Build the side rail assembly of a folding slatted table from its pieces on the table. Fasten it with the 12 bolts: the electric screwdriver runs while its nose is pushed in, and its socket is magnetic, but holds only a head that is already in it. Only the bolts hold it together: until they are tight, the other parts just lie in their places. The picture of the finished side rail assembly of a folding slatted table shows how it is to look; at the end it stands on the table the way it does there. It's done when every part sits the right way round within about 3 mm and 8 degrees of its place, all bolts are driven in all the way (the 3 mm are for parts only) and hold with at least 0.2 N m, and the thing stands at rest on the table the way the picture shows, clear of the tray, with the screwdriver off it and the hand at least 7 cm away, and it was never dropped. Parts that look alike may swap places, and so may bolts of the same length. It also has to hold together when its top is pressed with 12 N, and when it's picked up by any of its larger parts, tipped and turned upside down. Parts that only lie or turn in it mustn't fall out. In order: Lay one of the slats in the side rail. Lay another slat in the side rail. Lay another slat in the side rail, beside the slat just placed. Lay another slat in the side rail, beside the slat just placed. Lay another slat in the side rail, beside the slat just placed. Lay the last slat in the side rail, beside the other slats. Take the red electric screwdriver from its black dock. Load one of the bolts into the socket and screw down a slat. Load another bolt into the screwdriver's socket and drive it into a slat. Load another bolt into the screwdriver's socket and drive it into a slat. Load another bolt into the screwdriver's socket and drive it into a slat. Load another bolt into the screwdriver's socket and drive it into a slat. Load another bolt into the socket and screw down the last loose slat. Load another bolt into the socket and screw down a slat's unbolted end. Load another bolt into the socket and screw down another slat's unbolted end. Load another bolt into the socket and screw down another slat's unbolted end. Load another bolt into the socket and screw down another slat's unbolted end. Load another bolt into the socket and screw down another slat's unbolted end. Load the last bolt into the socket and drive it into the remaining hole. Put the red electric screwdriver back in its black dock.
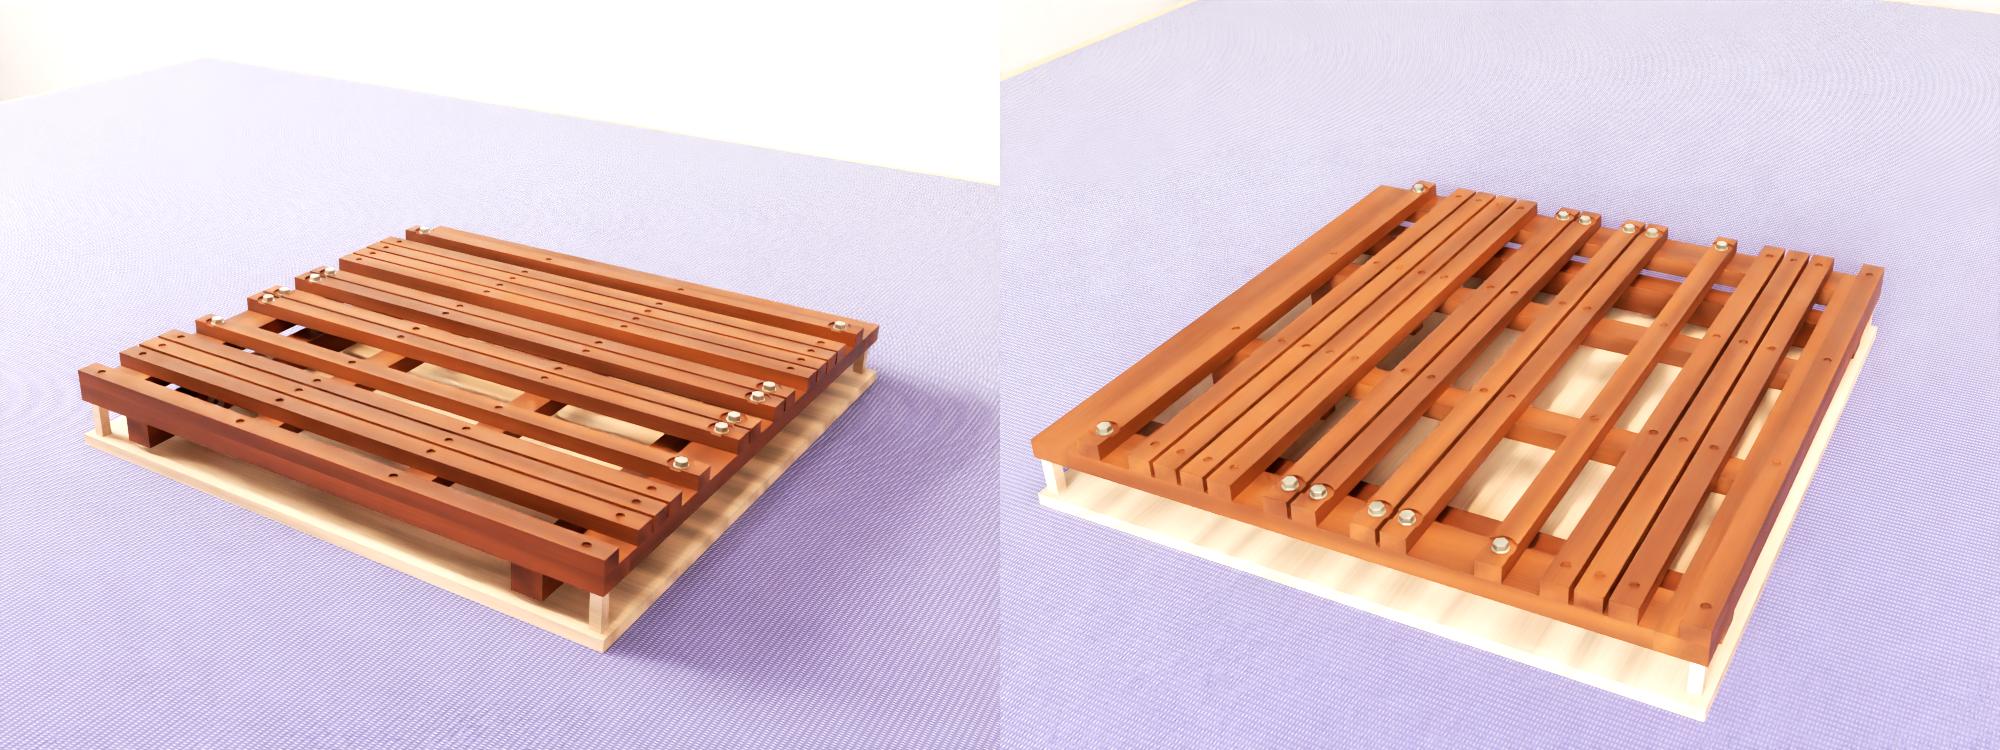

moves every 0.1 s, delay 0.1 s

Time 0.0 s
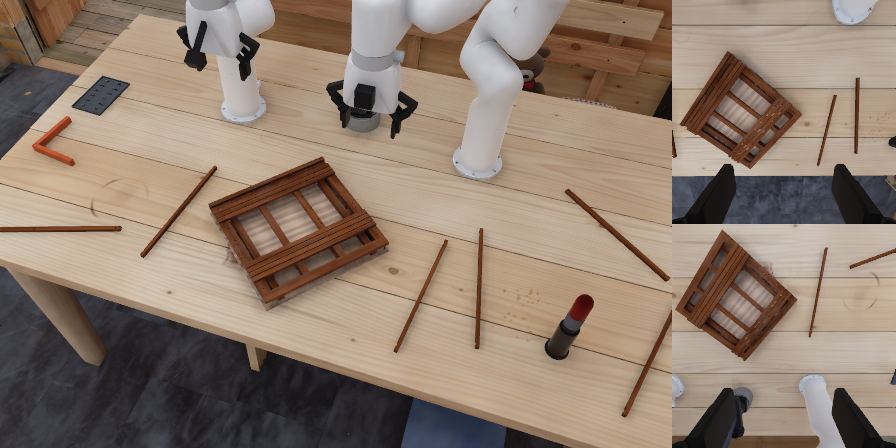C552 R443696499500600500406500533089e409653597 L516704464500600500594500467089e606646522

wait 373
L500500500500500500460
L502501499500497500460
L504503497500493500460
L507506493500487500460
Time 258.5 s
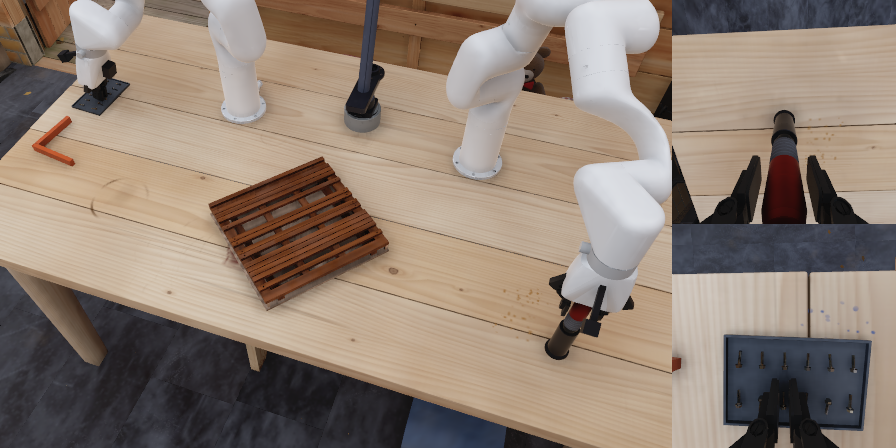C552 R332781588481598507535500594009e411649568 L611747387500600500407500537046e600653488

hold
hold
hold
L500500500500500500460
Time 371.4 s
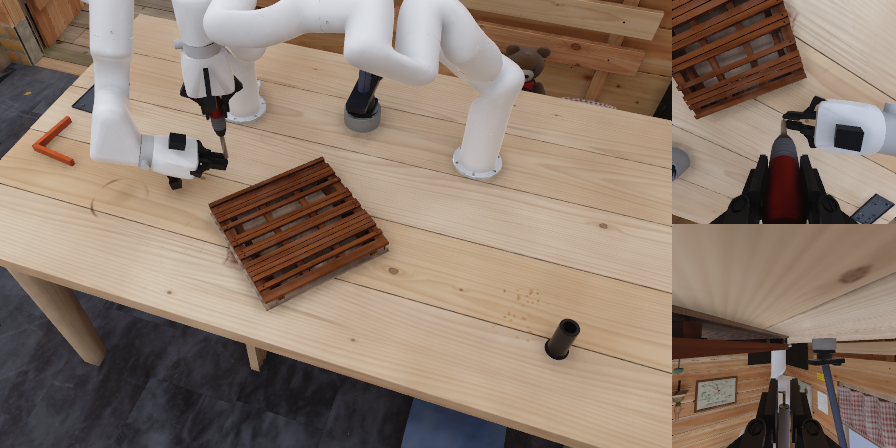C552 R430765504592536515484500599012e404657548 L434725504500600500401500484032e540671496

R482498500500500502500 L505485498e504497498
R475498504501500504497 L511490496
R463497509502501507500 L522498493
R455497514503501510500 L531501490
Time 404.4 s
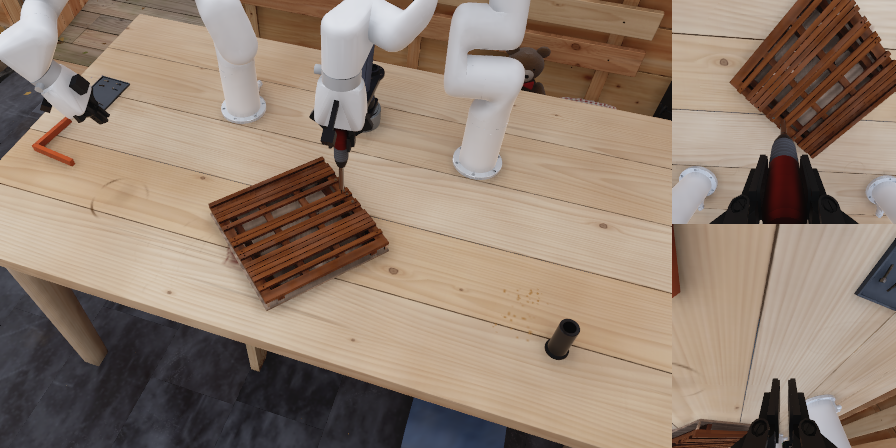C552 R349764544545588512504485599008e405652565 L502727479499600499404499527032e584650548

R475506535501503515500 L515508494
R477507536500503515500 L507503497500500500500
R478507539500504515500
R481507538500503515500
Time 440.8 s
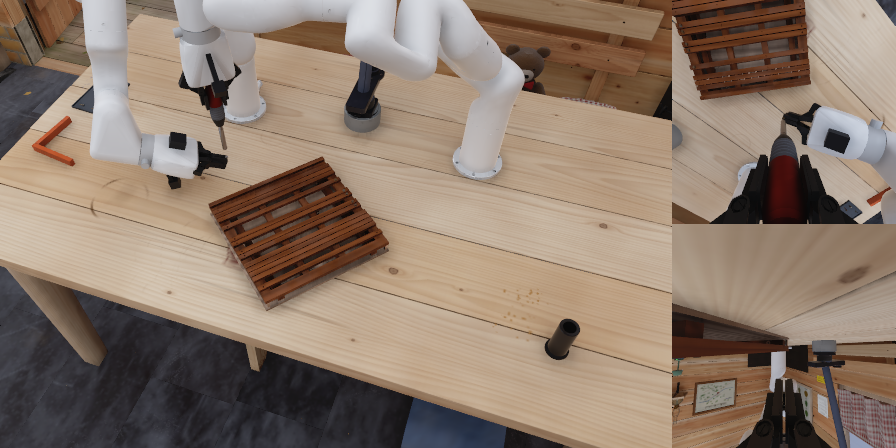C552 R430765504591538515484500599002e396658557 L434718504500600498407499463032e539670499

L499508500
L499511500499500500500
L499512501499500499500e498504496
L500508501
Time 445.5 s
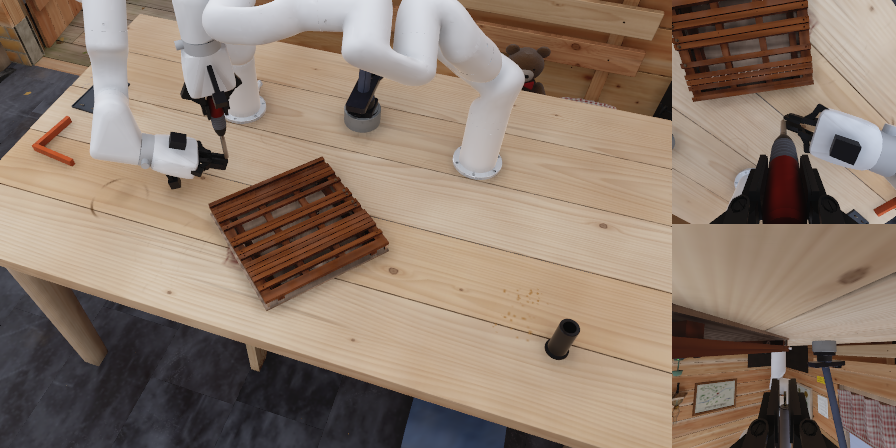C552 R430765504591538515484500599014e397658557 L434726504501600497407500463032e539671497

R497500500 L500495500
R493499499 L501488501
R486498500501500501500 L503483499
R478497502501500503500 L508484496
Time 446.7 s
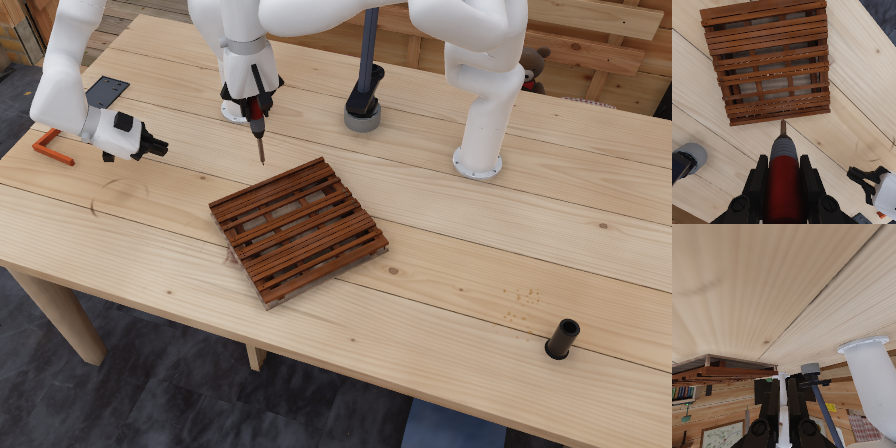C552 R393763513577562514492487599008e400655562 L458715491500600497407498463032e565653497

R450500521504503515500 L543499476
R450501523504504516500 L543502477
R452502526504504516500 L545505476
R455502527503504516500 L545507475
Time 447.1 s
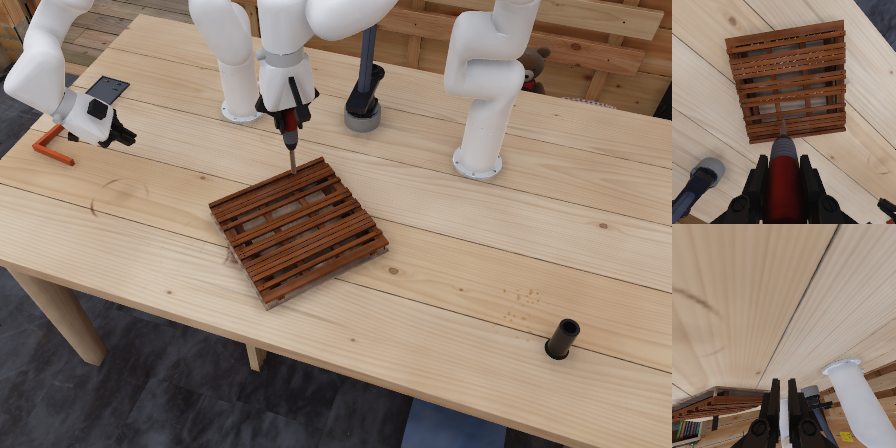C552 R368763524561578514503480598008e401653565 L478716481500600498407499463032e578646514

R458503529503505516500 L544508474
R459504530503505517500 L545509474
R462506530503505516500 L544512476
R463506530502505516500 L544515475
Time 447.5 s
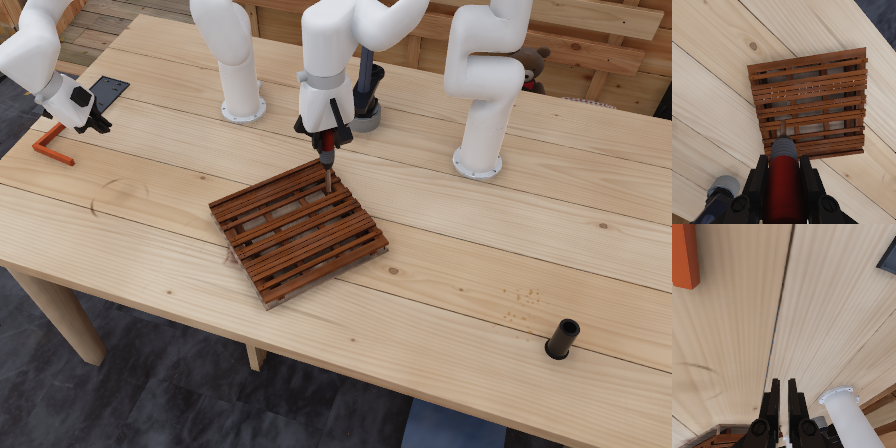C552 R350765537543589514515478596008e404652567 L498720470500600498407499463032e582646534

R466507533501506516500 L543518475
R469508534501506517500 L542519476500500500500
R471509535501506517500 L537517480
R473510536500505516500 L529514485
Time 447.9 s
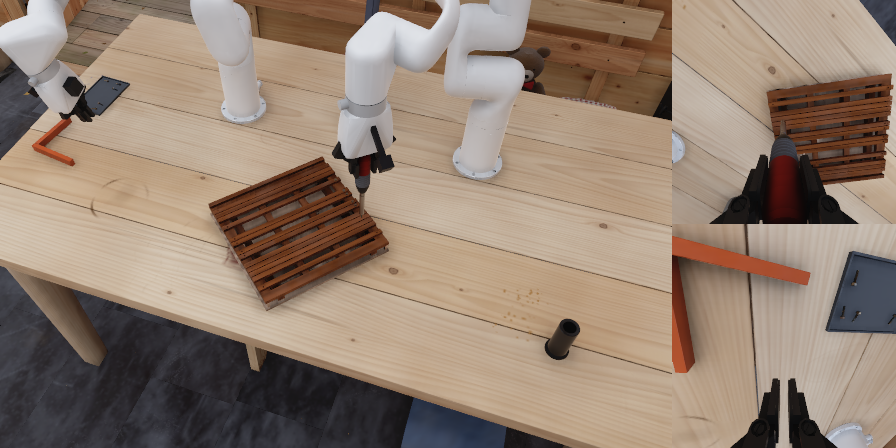C552 R335768551522597513528481594008e407650570 L516728459500600498407499463032e584648540

R475511537500506516500 L518509491
R478512537500506516500 L509504495
R482514538499506516500 L503501498
R484513538499506516500
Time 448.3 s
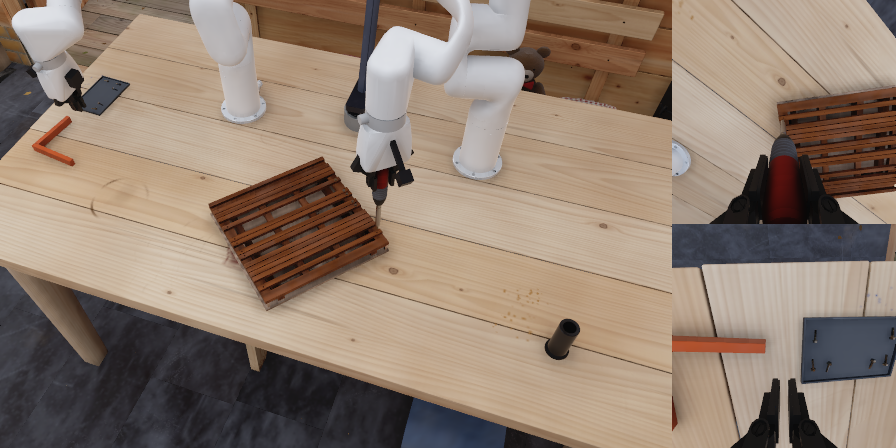C552 R325772567501599512540489591008e408650573 L523732456500600498407499463032e585648541

R487512534499505514500
R490510526499503511500
R494509519499503508500
R497505510
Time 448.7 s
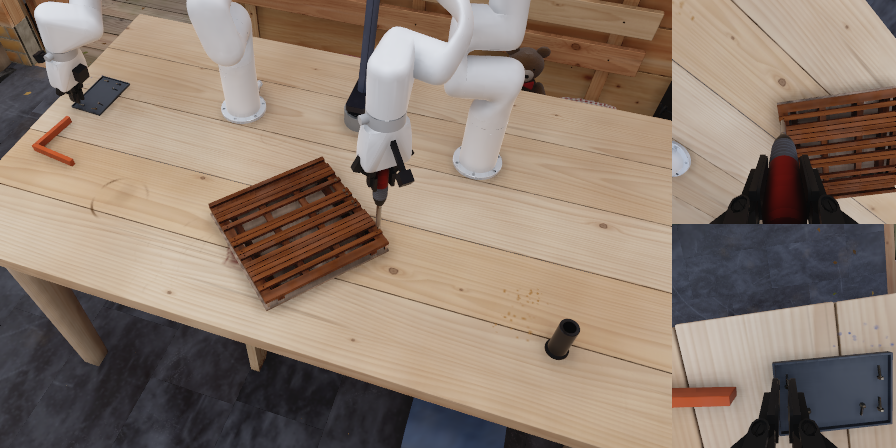C552 R319776580484598511547498588008e407650576 L523732456500600498407499463032e585648541

R498502503500500502500
hold
hold
R500500500
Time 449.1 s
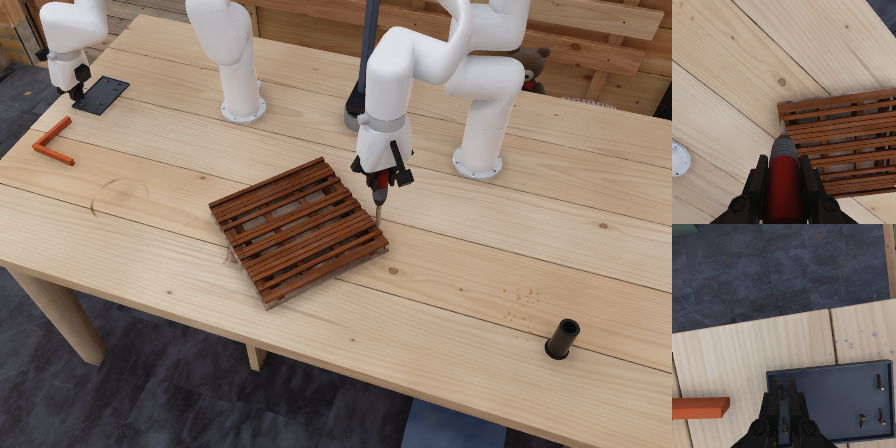C552 R318777582481598511548500588008e406651577 L523732456500600498407499463032e585648541

hold
hold
hold
hold
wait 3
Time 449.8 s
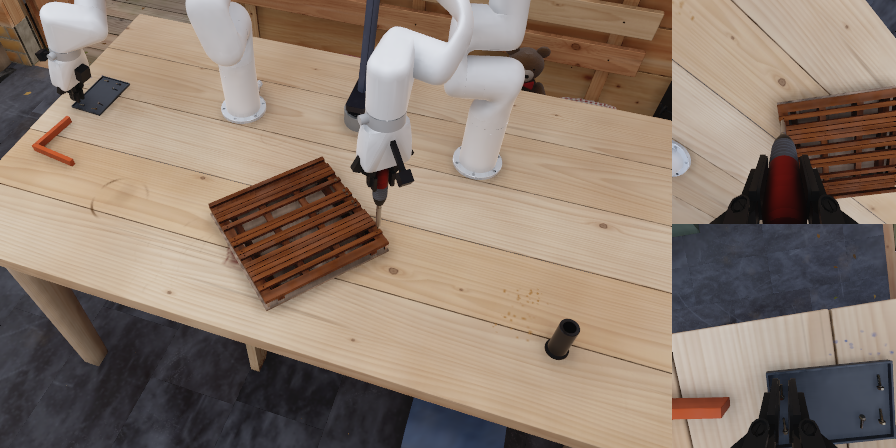C552 R318777582481598511547499588008e406651577 L523732456500600498407499463032e585648541

hold
hold
hold
hold
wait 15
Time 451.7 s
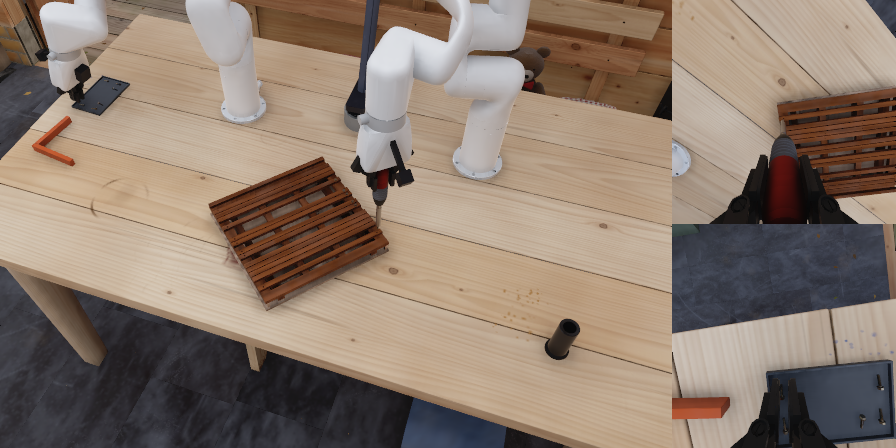C552 R318777582481598511547499588008e406651577 L523732456500600498407499463032e585648541

hold
hold
hold
hold
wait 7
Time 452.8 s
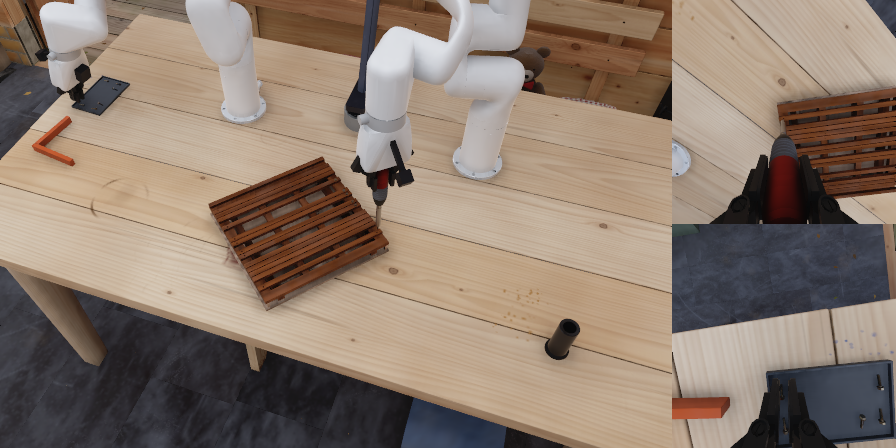C552 R318777582481598511547499588008e406651577 L523732456500600498407499463032e585648541

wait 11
R500502500500499500500 L500501500
R500504500500498500500 L500503500
R500507500500497499500 L499505501
R499508499500496499500 L499504501
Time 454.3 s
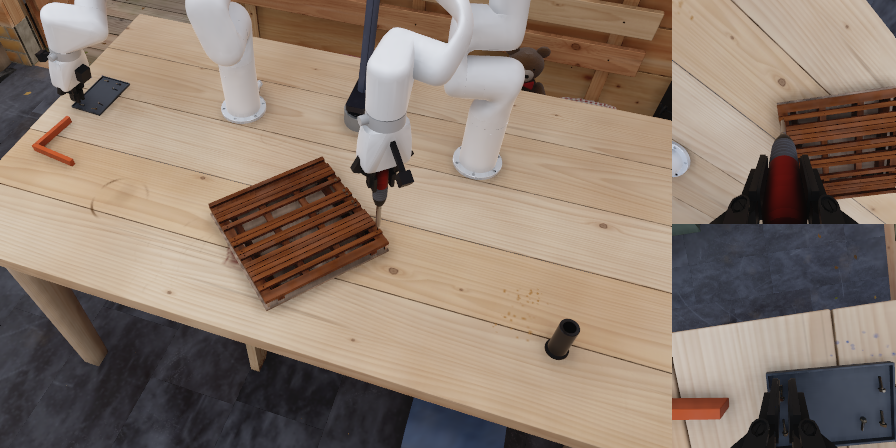C552 R318778582481598511546499589008e405651577 L523733456500600498407499463032e585648541

R499507499 L500503501
R499504500 L500503500
R499502500 L500503500
R499501499500500500492 L500503500
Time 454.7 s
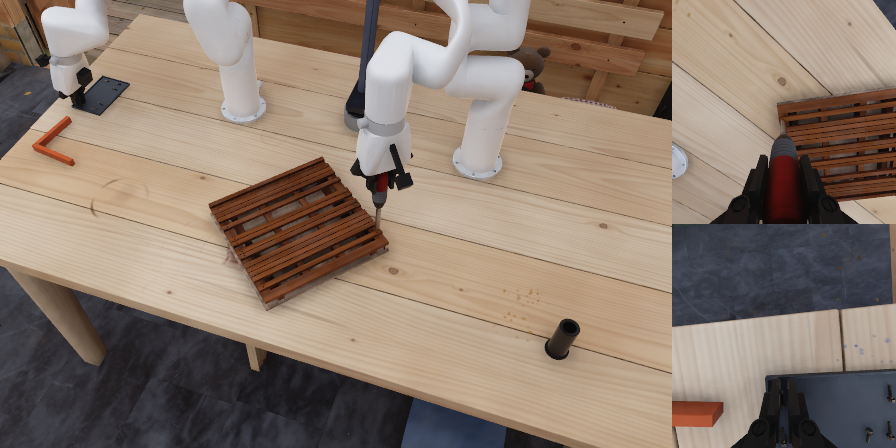C552 R318781582482598510543499590008e403652577 L522735456500600498407499463032e585648541

R499501499
L500502500
hold
hold
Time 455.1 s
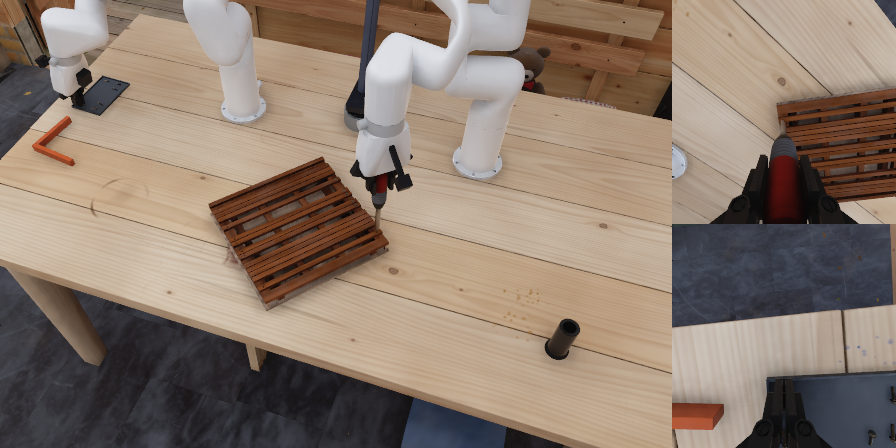C552 R318781581482598510543499590003e402652577 L522735456500600498407500463032e585647540

hold
hold
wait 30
L501500500
L501498500
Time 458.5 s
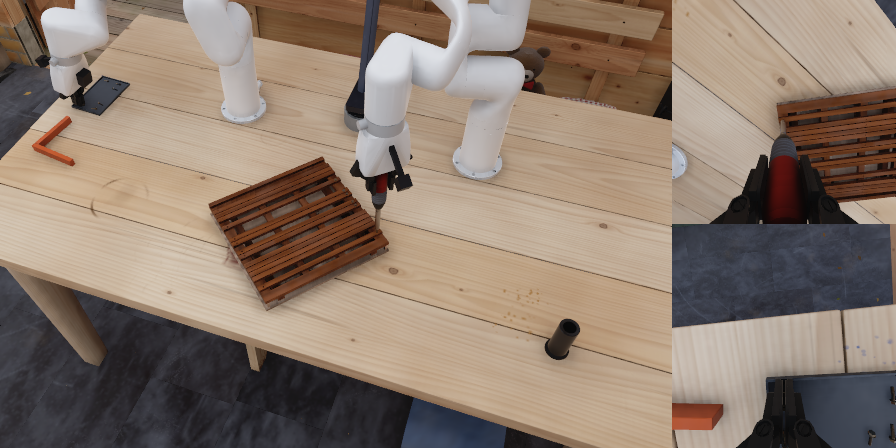C552 R318781581482598510543499590002e402652577 L522735456500600498407500463032e584647540

L500496500
hold
hold
L500500499
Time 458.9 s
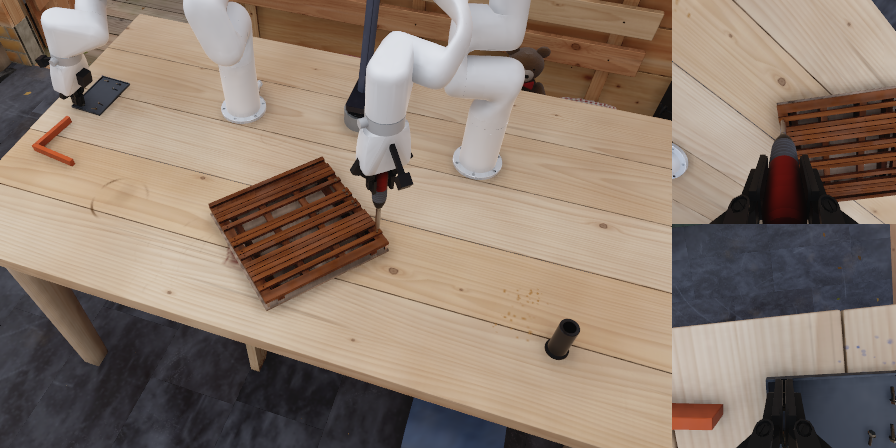C552 R318781581482598510543499590002e402652577 L522734456500600498407499463032e585648541

L500502499
L500503500
L500502500
L500502500
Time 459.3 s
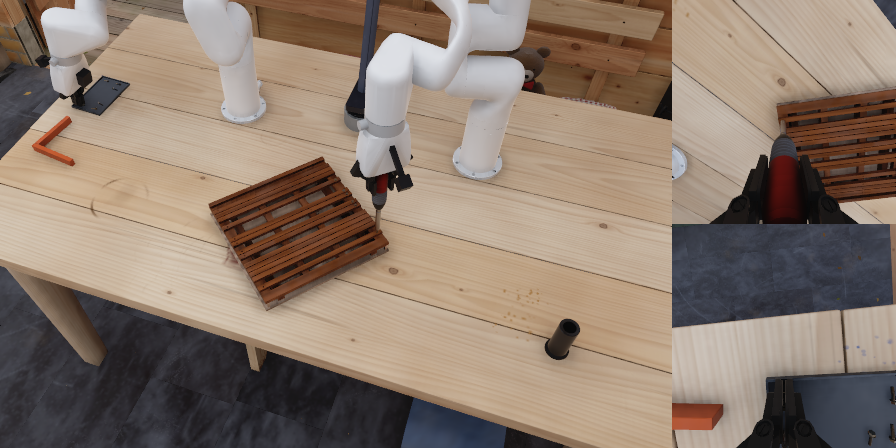C552 R318781581482598510543499590002e402652577 L522735456500600498407499463032e585647540

hold
hold
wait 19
L500500500
L500502500
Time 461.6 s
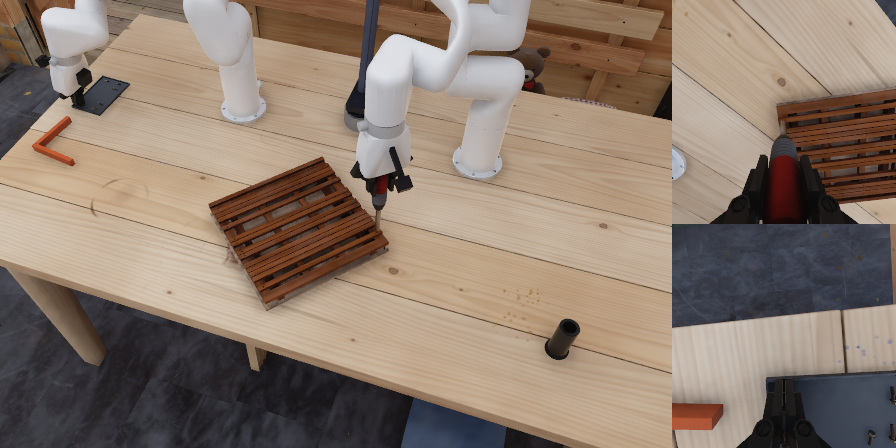C552 R318781581482598510543499590002e402652577 L522736456500600498407499463032e585647540

L500504500
L500503500
L500502500
L500503500
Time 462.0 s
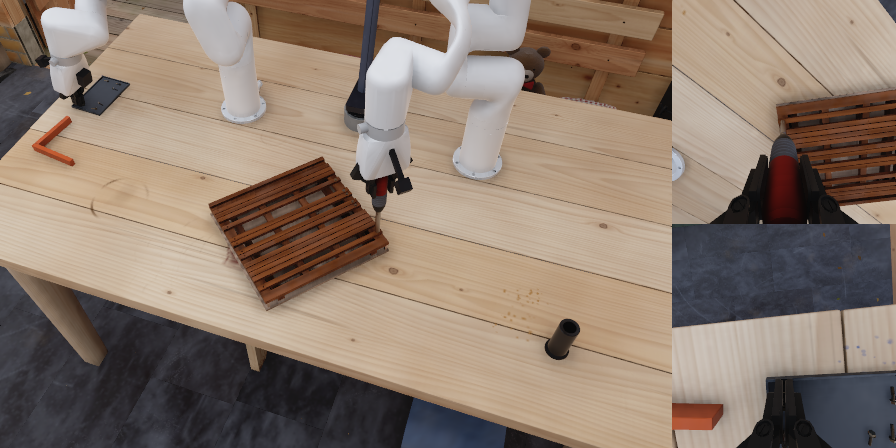C552 R318781581482598510543499590002e402652577 L522737456500600498407499463032e584647539

L500504500
L500505500
hold
hold
